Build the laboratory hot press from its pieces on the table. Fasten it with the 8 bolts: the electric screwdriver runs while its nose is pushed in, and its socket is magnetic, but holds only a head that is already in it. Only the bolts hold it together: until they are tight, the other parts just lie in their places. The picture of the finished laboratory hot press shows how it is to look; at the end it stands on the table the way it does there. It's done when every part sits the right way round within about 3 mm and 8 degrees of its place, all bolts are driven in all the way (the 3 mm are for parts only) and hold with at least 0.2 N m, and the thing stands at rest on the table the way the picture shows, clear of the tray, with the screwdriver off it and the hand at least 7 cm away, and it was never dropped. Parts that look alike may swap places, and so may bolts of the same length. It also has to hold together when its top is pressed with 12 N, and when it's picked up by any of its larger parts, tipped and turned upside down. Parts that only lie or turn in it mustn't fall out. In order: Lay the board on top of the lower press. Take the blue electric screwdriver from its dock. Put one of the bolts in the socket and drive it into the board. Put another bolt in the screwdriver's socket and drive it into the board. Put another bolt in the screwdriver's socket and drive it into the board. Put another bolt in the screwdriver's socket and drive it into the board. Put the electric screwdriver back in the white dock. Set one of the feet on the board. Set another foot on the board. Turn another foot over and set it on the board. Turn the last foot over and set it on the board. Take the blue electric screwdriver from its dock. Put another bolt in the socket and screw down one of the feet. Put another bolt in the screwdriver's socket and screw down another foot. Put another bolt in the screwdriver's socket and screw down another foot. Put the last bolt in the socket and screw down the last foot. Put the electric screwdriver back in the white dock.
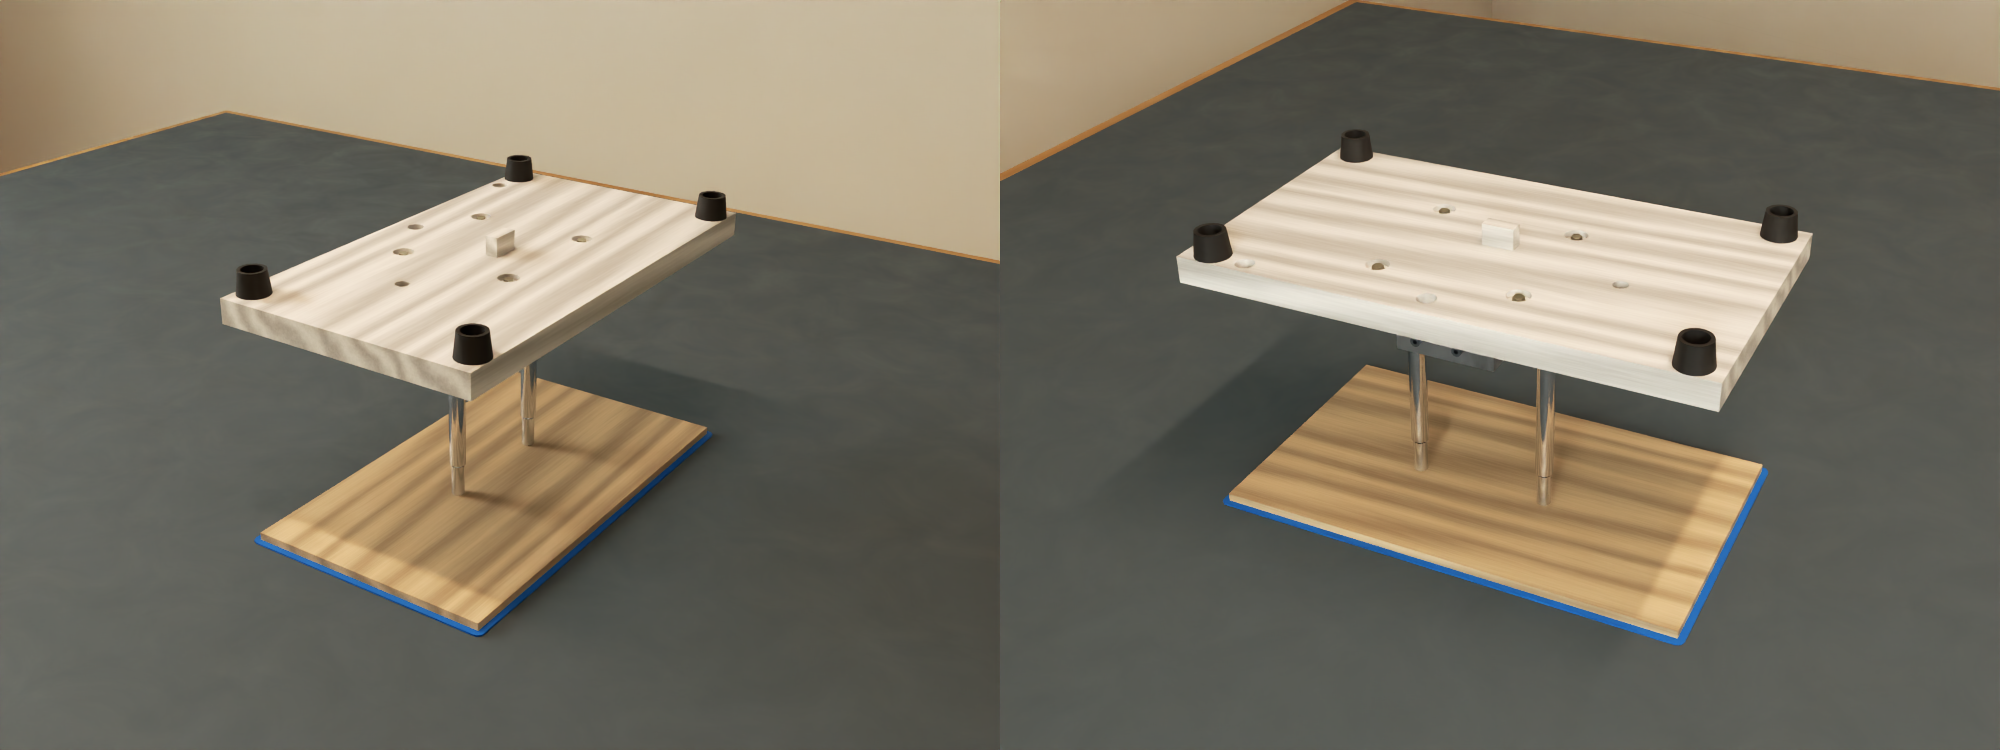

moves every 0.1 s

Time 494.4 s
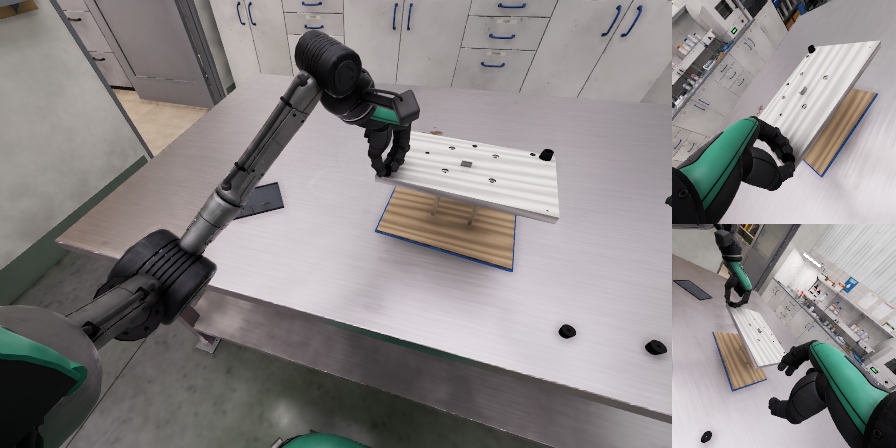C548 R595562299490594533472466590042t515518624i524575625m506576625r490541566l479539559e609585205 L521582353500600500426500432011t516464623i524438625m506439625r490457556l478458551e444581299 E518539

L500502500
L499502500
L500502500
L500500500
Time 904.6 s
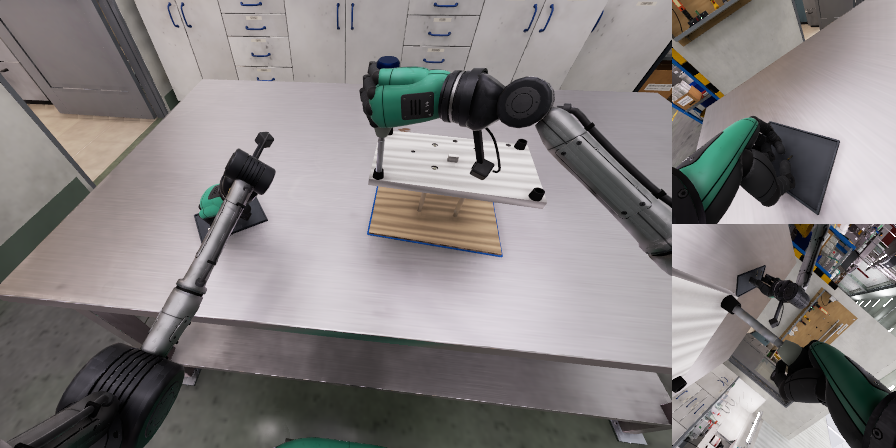C549 R513552366470509595406517469000t535564603i520538567m505537567r491533562l478532559e597569267 L439620362502598518596503473003t517466606i518440608m506457571r490459562l478460556e435596269 E507539

L499498501500519500500m500499503r500500503l500500503
Rm500508494 L499498501500519500500m500500502r500500502l500500502
Rl499510489 L500498501500519500500m500499502r500500502l500500502
L500498501500519500500
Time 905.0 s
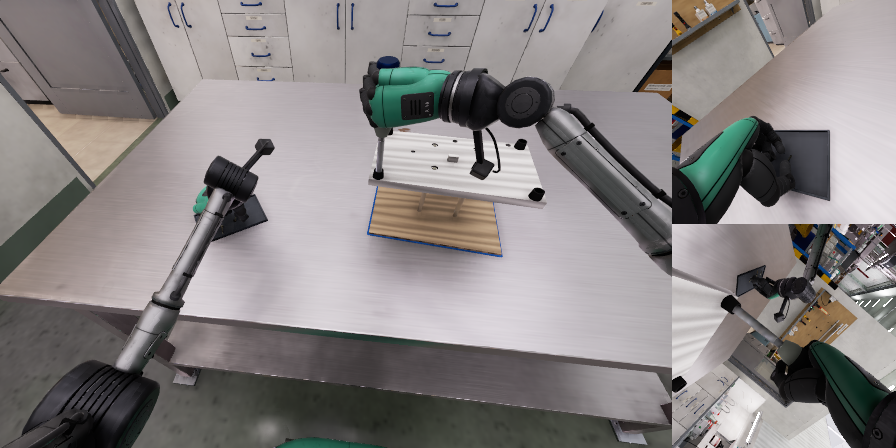C549 R513552366470509595406517469000t535564603i520538567m505537567r491533562l478532559e597569267 L439619363507598517585503447004t517467606i518439608m506457574r490459565l478460559e429597265 E507539

L499498501500519500500r500501501
L499498501500518499500r500501501
L499498501500518499500
L499498502500519500500e480496493
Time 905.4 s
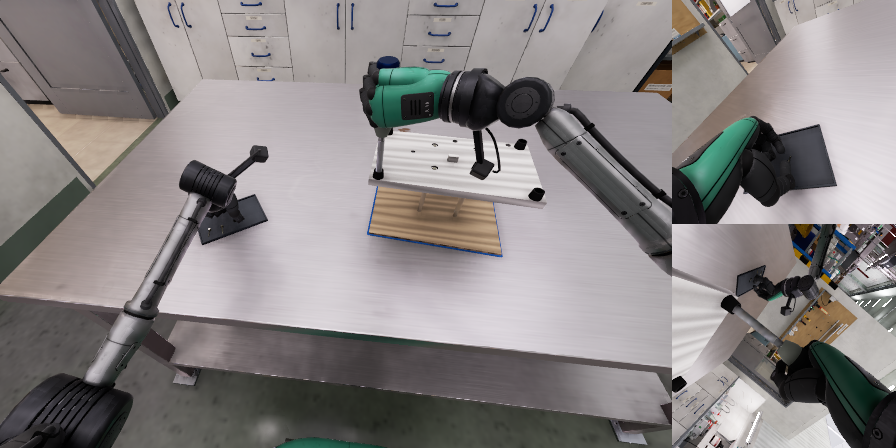C549 R513552366470509595406517469000t535564603i520538567m505537567r491533562l478532559e597569267 L439618363511598514568503426004t517467606i518439608m506456574r490460566l478460559e422597261 E507539

L499498502500519500500
Rm501507493r498510497 L499498501500519500500
L499497501500519499500
L499497502500519499500
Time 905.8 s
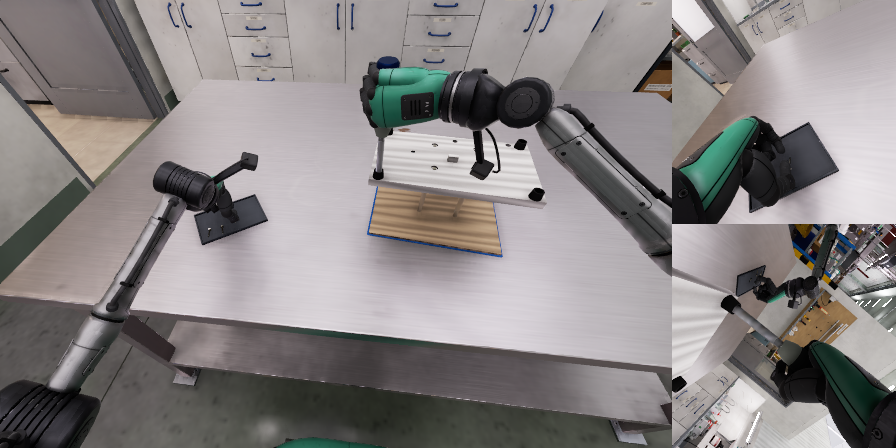C549 R513552366470509595406517469000t535564603i520538567m506537567r490533562l478532559e597569267 L439617363515598510544503410004t517467606i518439608m506456574r490460566l478460559e414595259 E507539

Ri500507489 L499498502500519500500
L499498502500518500500
L499498502500518500500
Rm499508494r499510496 L500497503500519499500
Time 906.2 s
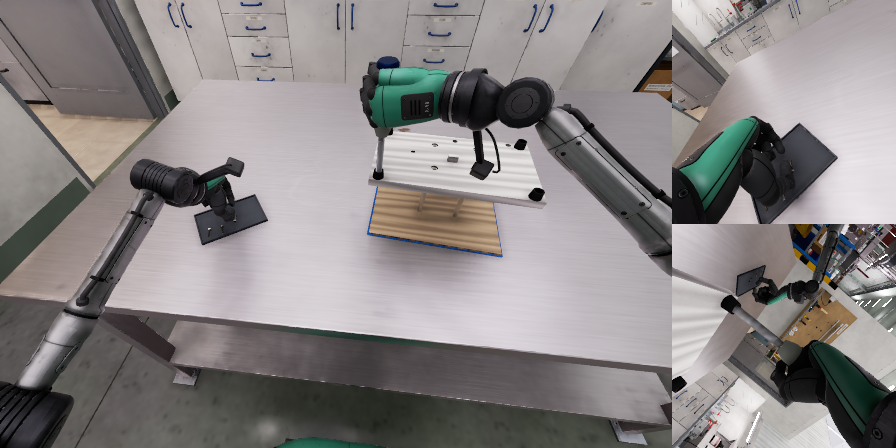C549 R513552366470509595406517469000t535564603i520538567m506537567r490533562l478532559e597569267 L439616364517598506518503402004t517467606i518439608m506456574r490460566l478460559e408592259 E507539

L500497502500519499500
Rl500510488 L500497502500519500500
L500497502500519500500
L499498502500519499500
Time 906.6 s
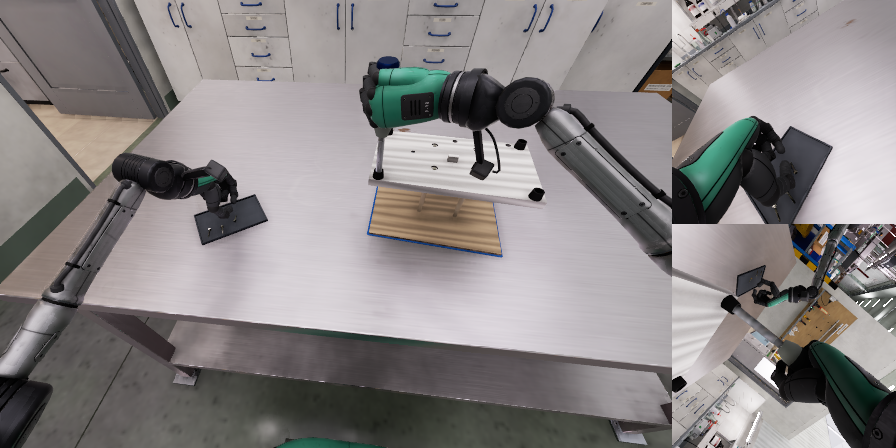C549 R513552366470509595406517469000t535564603i520538567m505537567r490533562l478532559e597569267 L439615364518598500490502401004t517467606i518439608m506456574r490460566l478460559e404588261 E507539

L499498502500518499500
L500498502500518500500
L501499502500519500500
L500499502500519500500
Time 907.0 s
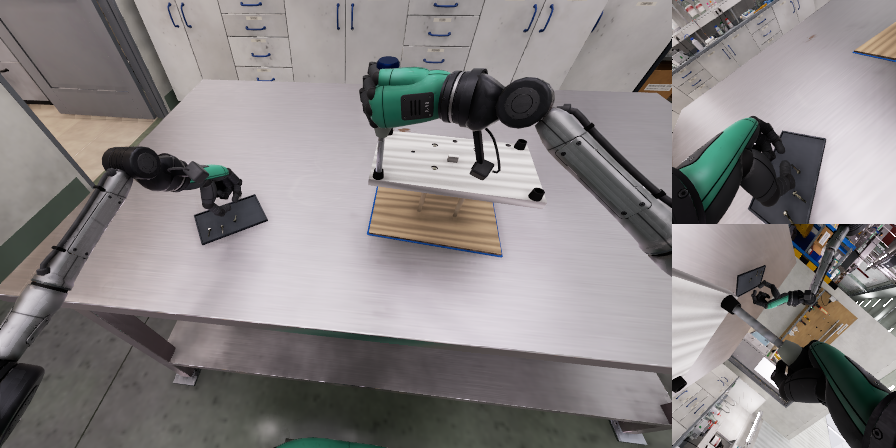C549 R513552366470509595406517469000t535564603i520538567m505537567r490533562l478532559e597569267 L439614365517598496463502407004t517467606i518439608m506456574r490460566l478460559e402585264 E507539

L500499502500519500500
Rm500507493 L500499502500519499500
L500499502500519499500
L500499502500519500500
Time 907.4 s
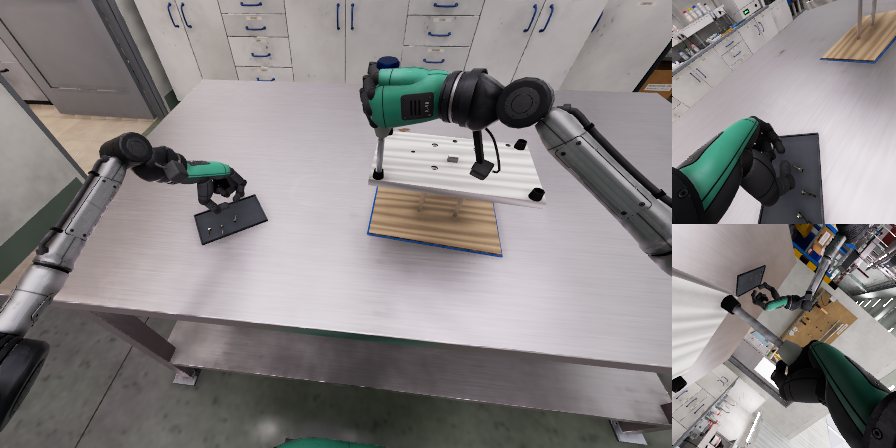C549 R513552366470509595406517469000t535564603i520538567m505537567r490533562l478532559e597569267 L439614365516598491438503421004t517467606i518439608m506456574r490460566l478460559e403582270 E507539

L500499502500518500500
L500499501500518500500
L500500501500519500500
L500501501500519500500
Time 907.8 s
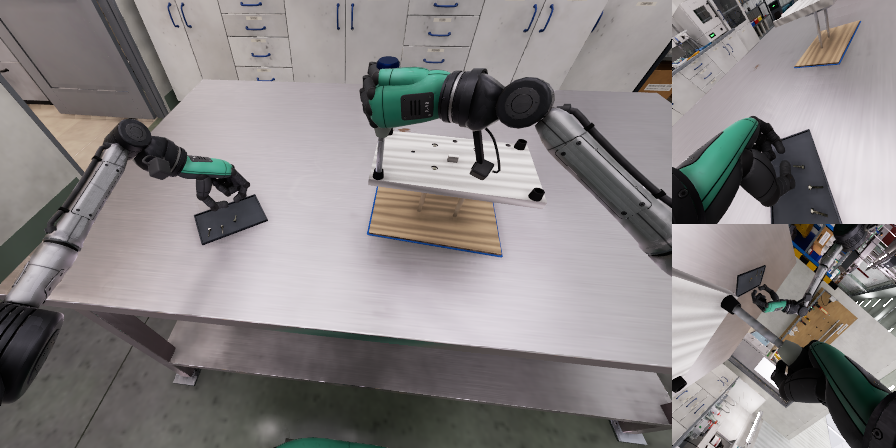C549 R513552366470509595406517469000t535564603i520538567m505537567r490533562l478532559e597569267 L439614365513598487419503441004t517467606i518439608m506456574r490460566l478460559e406578277 E507539

L500501502500519500500
L501501501500517500500
L501500501500515500500
Ri501507489 L500502500500511500500
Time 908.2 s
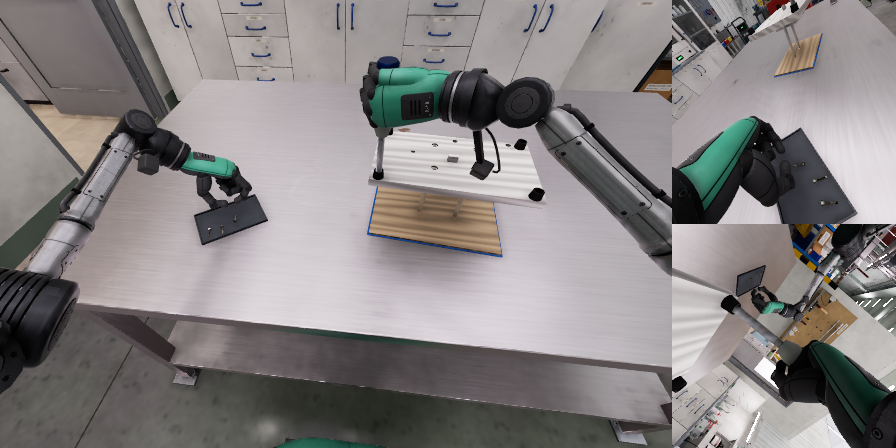C549 R513552366470509595406517469000t535564603i520538567m505537567r490533562l478532559e597569267 L439614366510598485407503462004t517467606i518439608m506456574r490460566l478460559e410573284 E507539

L500504501500507500500
L500505500500504501500
L500503500
hold
Rr499509496
hold
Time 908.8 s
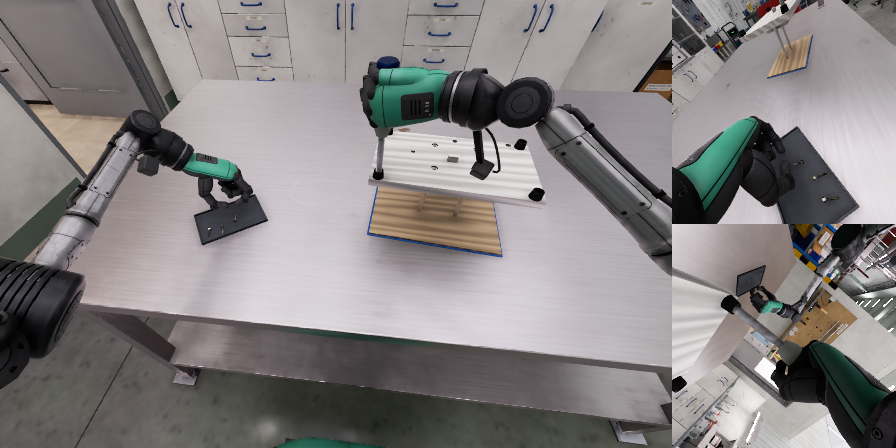C549 R513552366470509595406517469000t535564603i520538567m506537567r491533561l478532559e597569267 L439615365508598484406502467004t517467606i518439608m506456574r490460566l478460559e411572286 E507539

Rm501508494
hold
Rm500508494l500510489
hold
Rr499510496
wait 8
Ri500508489
hold
hold
hold
Rm499508494r499510497
hold
hold
hold
hold
hold
hold
Rm500507493
Rl499510489
hold
hold
hold
hold
Rr498509496
hold
hold
Rl500510489
L500501500500501500500
L500507499499503500500
L500512499499505499500
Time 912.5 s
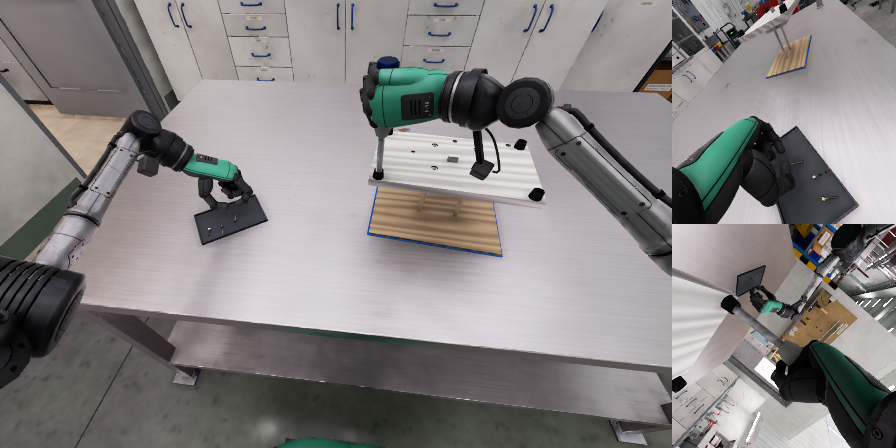C549 R513552366470509595406517469000t535564603i520538567m505537567r490533562l478532559e597569267 L439616365508598484405502469004t517467606i518439608m506456574r490460566l478460559e412572286 E507539

L500513499500505499500
Rm501508494 L500512499500504500500
Ri501507489 L499510499500503501500
L499507500500503500500
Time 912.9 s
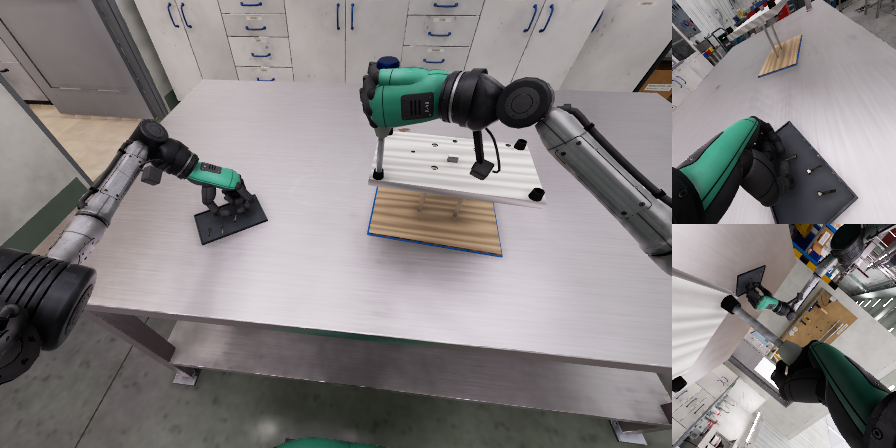C549 R513552366470509595406517469000t535564603i520538567m506537567r490533562l478532559e597569267 L439621365507598483403503475004t517467606i518439608m506456574r490460566l478460559e414571288 E507539

Rr499510496 L500505500500503500500
L501504500
L500503500500501500500
Rm499508494 L500502500
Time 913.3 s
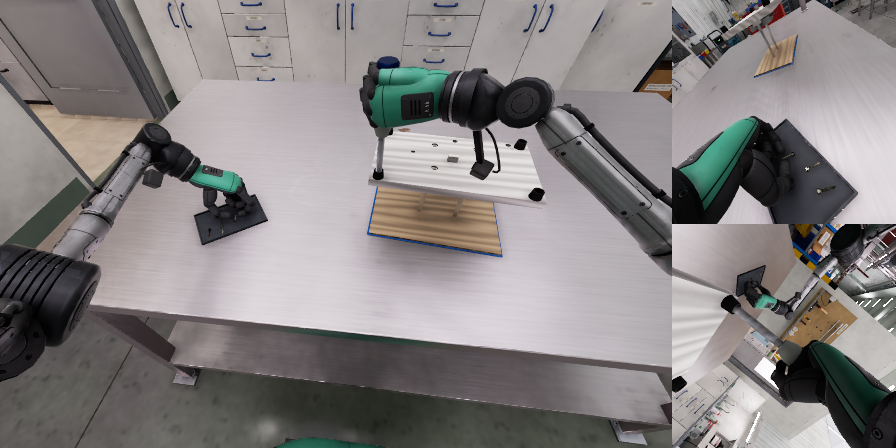C549 R513552366470509595406517469000t535564603i520538567m506537567r491533562l478532559e597569267 L439623364507598483403503477004t517467606i518439608m506456574r490460566l478460559e415571289 E507539

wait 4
Lt500500501
hold
Rm500507493
hold
L500502500
Rr499510497 Lt501500500
hold
Li500502500
Lt500499500i500502499
L500502500t500497499i501504498m500500497r500500498l501500498
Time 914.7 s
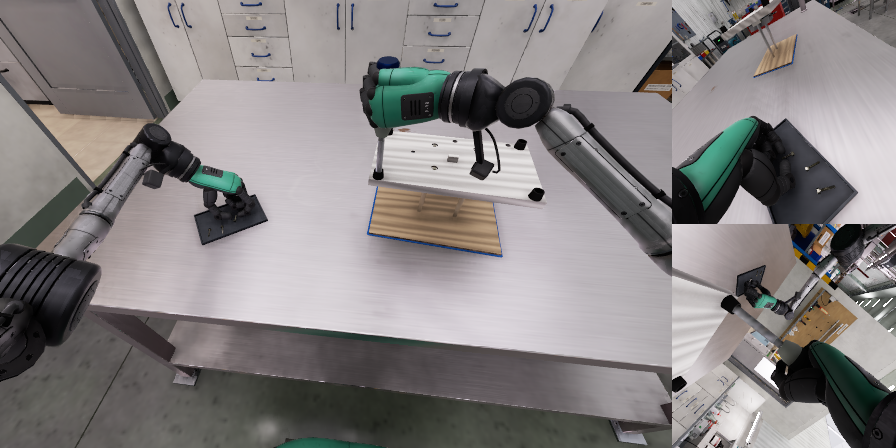C549 R513552366470509595406517469000t535564603i520538567m505537567r491533562l478532559e597569267 L439623364507598483403503478003t518466606i518440608m506456574r490460566l478460559e415571289 E507539

Lt500495498i501505497r500500497
Lm500500497r500500497l501500497
Ri500508490r499510496 L500500501t500497499i500503499m500500497r500500497
Lm500500497r500500497l500500498
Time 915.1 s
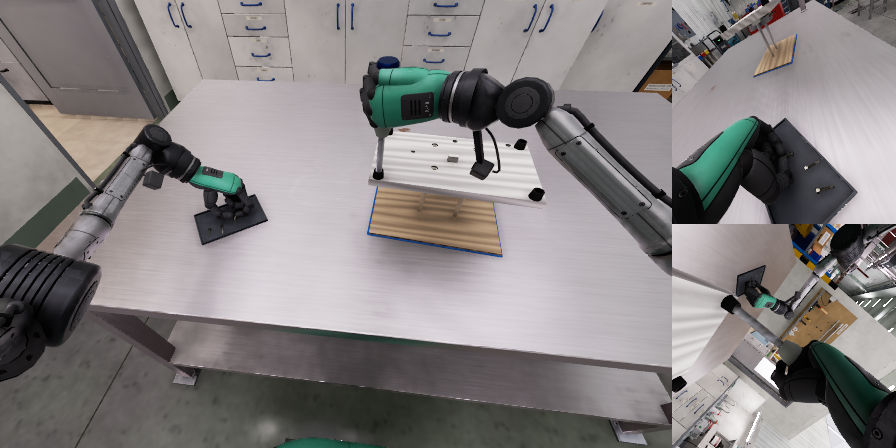C549 R513552366470509595406517469000t535564603i520538567m505537567r491533562l478532559e597569267 L439624364507598483403503478000t518461604i519445605m506456571r490460563l479460556e415571289 E507539

Rm500508494 Lt500498500i500502500m500500497r500500497l500500498
L500500500t500498500i500502500m500500497r500500497l500500498
Lt500497500i500502500m500500497r500499497l500499498
Lt500499500i500500501m500500497r500499497l500499498
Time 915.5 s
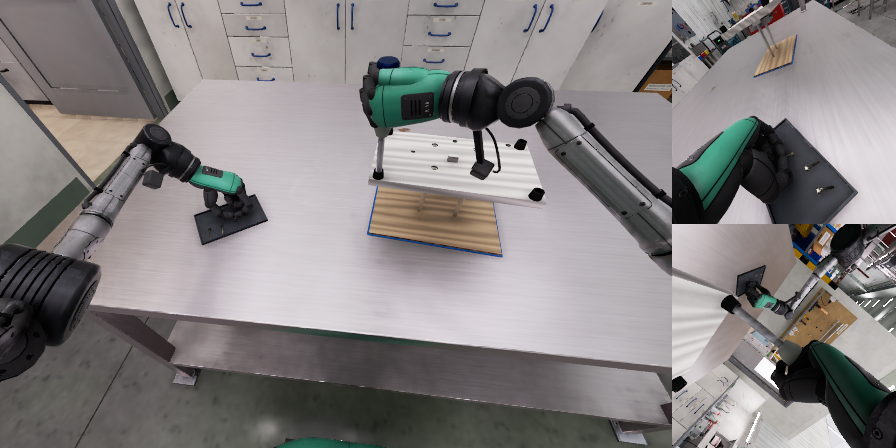C549 R513552366470509595406517469000t535564603i520539567m505537567r491533562l478532559e597569267 L439624364507598483403503478000t518460604i519447605m506456566r490460559l479460553e415571289 E507539

Ri501507489 Lt500503502i500497503m500499499r500498499
Li499496502m500500503r500499503l500500502
Rl500510488 Lt500503501i499496502m500502508r500501505l501502504
Li499497502m500501508r500501503l500502506
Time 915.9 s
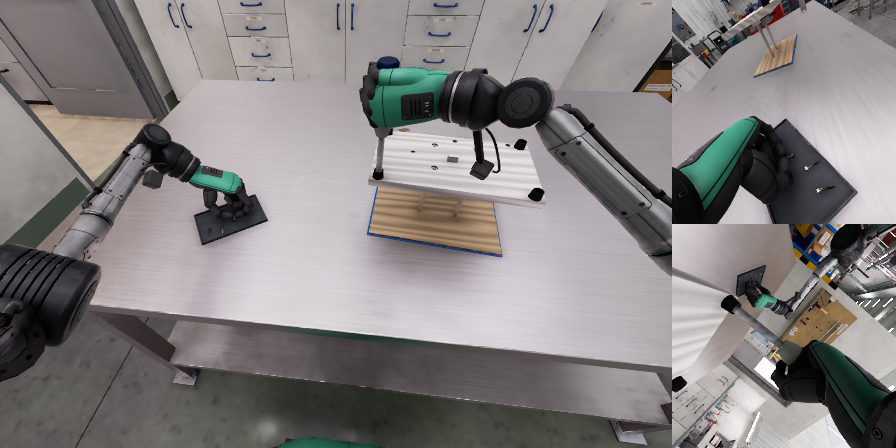C549 R513552366470509595406517469000t535564603i520539567m506537567r491533562l478532559e597569267 L439623364507598483403503478000t518462606i519443608m507457569r490459560l479460555e415571289 E507539

Lm500501504r500502504
L500502500t500496501i501505500m500499503r500500504l500500503
hold
Rm500507493 Li501505500
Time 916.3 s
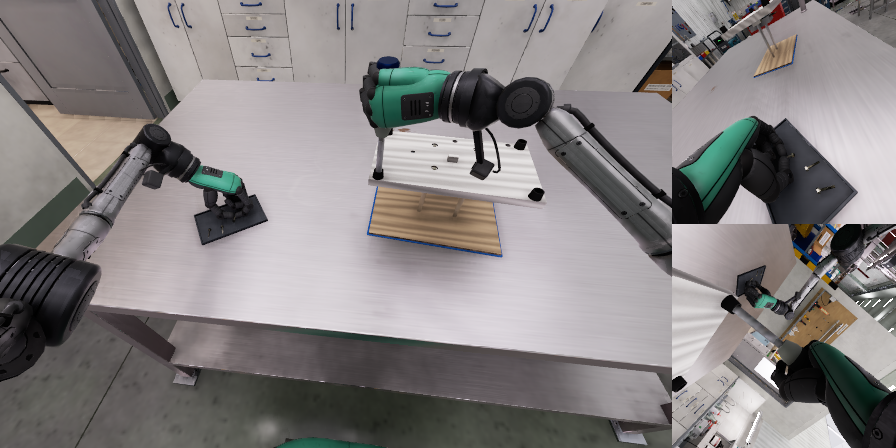C549 R513552366470509595406517469000t535564603i520539567m506537567r491533562l478532559e597569267 L439623364507598483403503478000t518460606i519446608m507457574r490460565l479461559e415571289 E507539

Lt500501500i500501500
Lt500499498i500503498m500500499l500500499
Lt500496497i500505497m500500497r500500497l500500497
Rl499509488 Ll501500497
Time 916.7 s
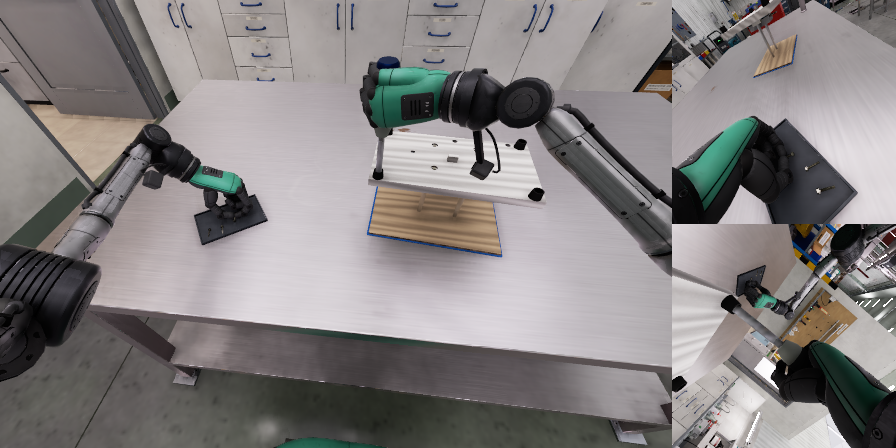C549 R513552366470509595406517469000t535564603i520539567m506537567r491533562l478532559e597569267 L439624364507598483403503478000t518460606i519447608m507457573r490459565l479461558e415571289 E507539

Ri500507489 Lm500500497r500500497l501499497
Lm500500497r500500497l501499498
Lm500500497l500500498
Lm500500497r500500497l500500498
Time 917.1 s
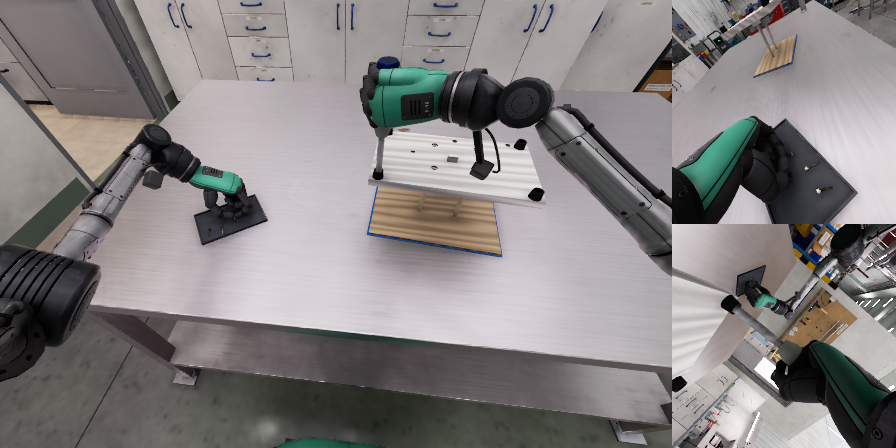C549 R513552366470509595406517469000t535564603i520539567m506537567r491533562l477532559e597569267 L439624364507598483403503478000t518460606i519447608m507456569r490459561l479460555e415571289 E507539

Lm500500497l500500498
Rr498509496l500510489 Lm500500497r500499497l500499498
Lm500500497l500499498
Lm500500497
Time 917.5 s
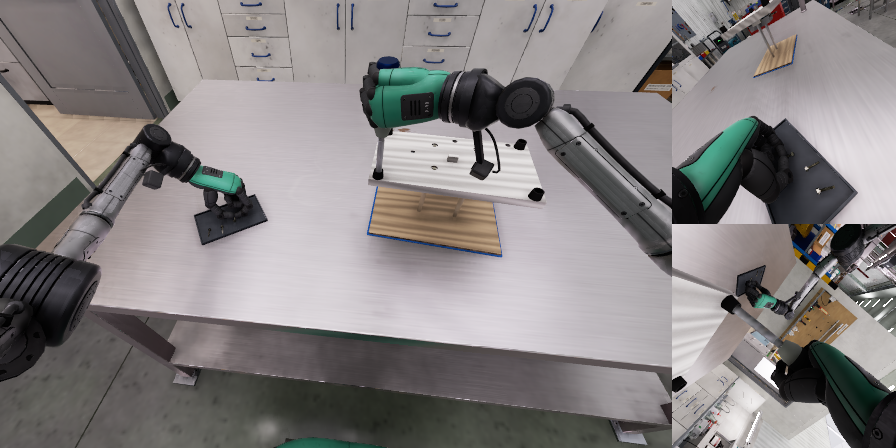C549 R513552366470509595406517469000t535564603i520539567m506537567r490533561l478532559e597569267 L439624364507598483403503478000t518460606i519447608m507456566r491459558l479460552e415571289 E507539

Lm500499498r499499499l500499499e507504500
Lm500499498r499499499
hold
Lr500499499
L500500501
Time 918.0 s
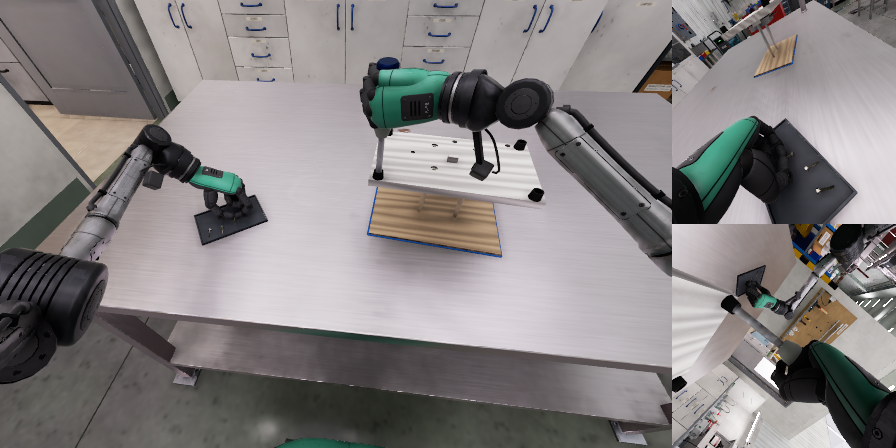C549 R513552367470509595406517469000t535564603i520539567m506537567r490533561l478532559e597569267 L439624364507598483403503477000t518460606i519447608m507455563r490458556l478459551e417572289 E507539

Rr499510496 L499497501
L500495500
L500495500
Rm499508494
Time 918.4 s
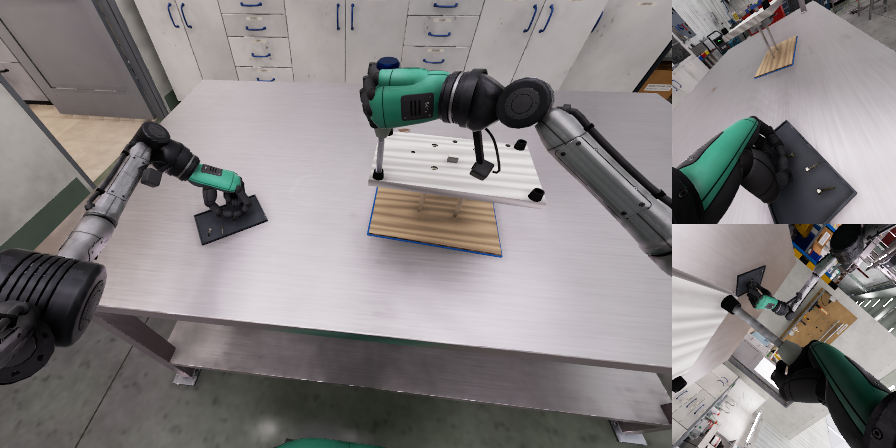C549 R513552366470509595406517469000t535564603i520539567m506537567r491533561l478532559e597569267 L439622364507598483403503478000t517460606i519447608m507455563r490457556l478459551e416572289 E507539

hold
hold
Rm500508494
hold
hold
hold
Ri501507488
hold
hold
Rr499510497
hold
hold
hold
hold
Rm500507493
hold
Rl500510489
hold
hold
Ri500507489
hold
hold
hold
Rr499510496
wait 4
Rm501508494
Ri501507489
Rm500508494 Lt501495498
hold
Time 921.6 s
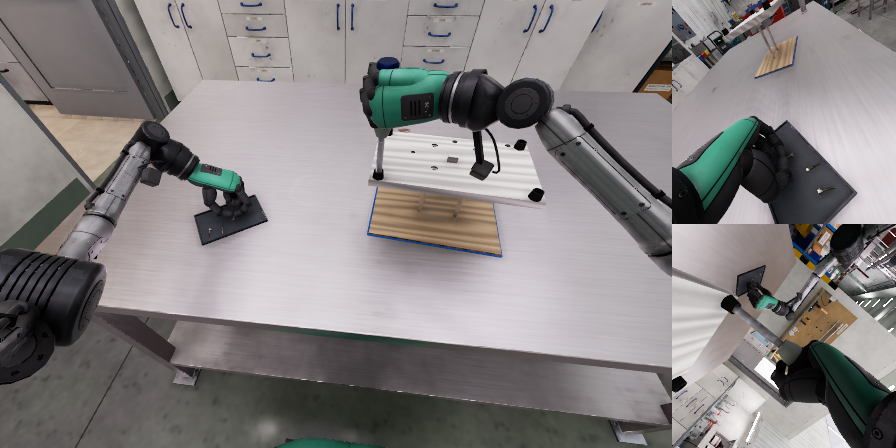C549 R513552367470509595406517469000t535564603i520538567m506537567r491533562l478532559e597569267 L439622364507598483403503478000t517460606i519447608m507455563r490457556l478459551e416572289 E507539

hold
Li501504497
hold
hold
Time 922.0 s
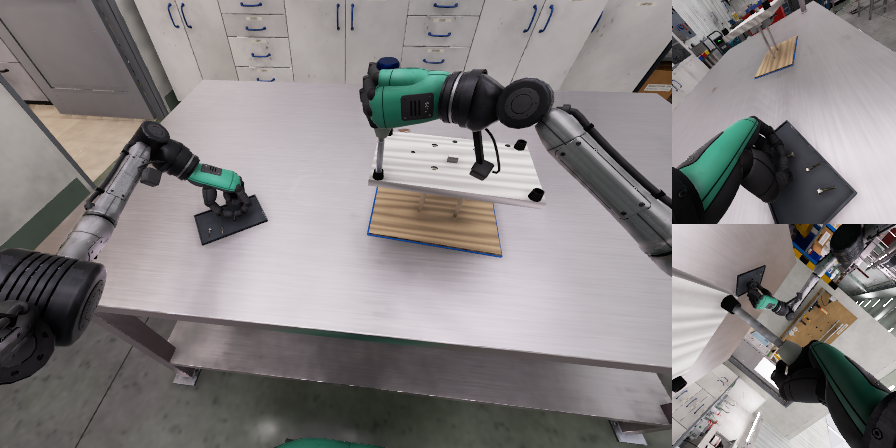C549 R513552367470509595406517469000t535564603i520538567m506537567r491533562l478532559e597569267 L439622364507598483403503478000t518460606i519447608m507455563r490457556l478459551e416572289 E507539

hold
hold
hold
hold
hold
hold
Ri500507489
hold
hold
hold
hold
Rm499508493
Rr498509496
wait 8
Rm500508494
hold
hold
Rr499510497
R499505500 L501497501498499500500
R499501500499500500500 L503493501494497499500
R499498500498500500500 L507489499491494497500
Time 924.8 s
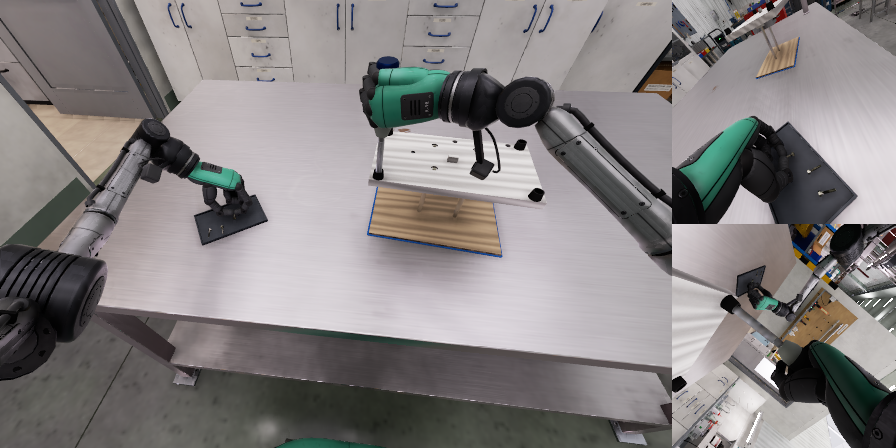C549 R513552367470510595406517469000t535564603i520538567m505537567r490533562l478532559e597568267 L440621364508597479403503476000t518460606i519447608m507455563r490457556l478459551e417571290 E507539

R499496499m501507493r499510496 L515487497488492495500
R500494498 L522485495486491493500
R500489498 L526485493485491491500t501496497
R500485498499502501500 L526487491486491491500
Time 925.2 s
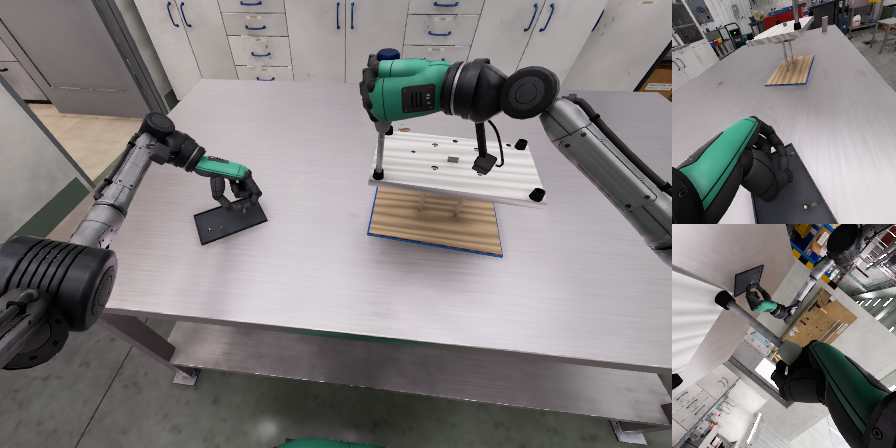C549 R512549366470511595406517469000t535564603i520539567m506537567r491533562l478532559e597567267 L448614362521590462407506463000t518460606i519447608m507455563r490457556l478459551e420570291 E507539

R501484500498505500500 L525489492486491491500
R503486502498509500500m499508493 L523491493486492490500
R504492503497514500500 L522491494486492490500
R504497502497518500500 L523491493485493490500
